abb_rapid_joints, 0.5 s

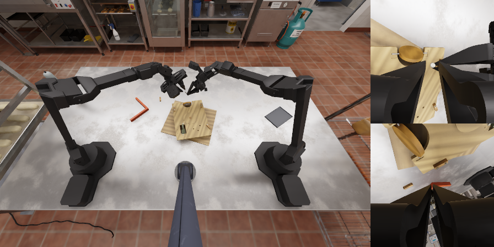R joints 38 34 72 51 64 120, 414 -17 885, -22 71 -66, -93 5 37, 2. L joints 48 24 77 17 48 53, 414 13 908, 19 -53 -83, 18 -81 56, 15. Head 0 60. Camera -93 0 1412, 50 0 -87, 0 -100 0
T_ROB_R: MoveAbsJ [37.5,33.9,72.4,51.3,64.3,120.0], vmax, fine, tool0;
T_ROB_R: g_MoveTo 1.8;
T_ROB_L: MoveAbsJ [47.8,24.2,77.4,17.4,47.6,53.5], vmax, fine, tool0;
T_ROB_L: g_MoveTo 15.1;
Set_head [0.0,59.9];

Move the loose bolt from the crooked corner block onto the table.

T_ROB_R: MoveAbsJ [37.6,34.0,72.1,51.6,64.3,120.0], vmax, fine, tool0;
T_ROB_R: g_MoveTo 0.0;
T_ROB_L: MoveAbsJ [47.8,24.7,77.2,17.5,47.1,53.5], vmax, fine, tool0;
